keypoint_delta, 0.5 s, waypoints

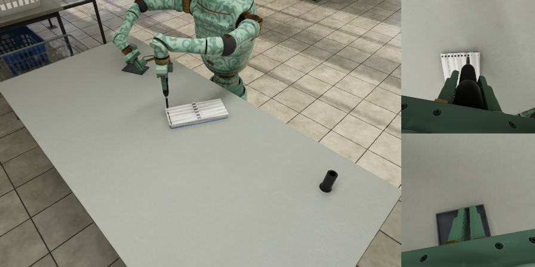R -383 939 1555, 54 82 -20, -35 0 -94, 8. L -178 767 1122, 0 100 -1, 1 1 100, 34. Base. Camera 965, -1 70 72, 100 1 0

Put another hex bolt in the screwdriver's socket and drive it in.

R527482476427533562456532551 L500499500500500490500500510 B500500500
